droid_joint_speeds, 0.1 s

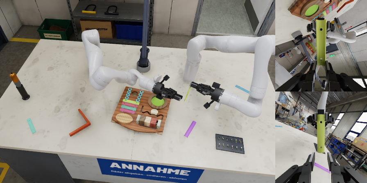R joints 23 85 -46 122 25 -87 81, 364 227 133, 42 91 0, 78 -37 50, 33. L joints -45 61 -20 96 -30 103 2, 346 311 222, -42 -91 0, 79 -36 49, 21. Camera 1191 87 1103, -65 -7 -75, -11 99 0

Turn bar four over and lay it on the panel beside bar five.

[0.06, -0.03, -0.04, -0.21, -0.07, 0.17, -0.07, 0.61, 0.00, 0.00, 0.00, 0.00, 0.00, 0.00, 0.00, 0.80]
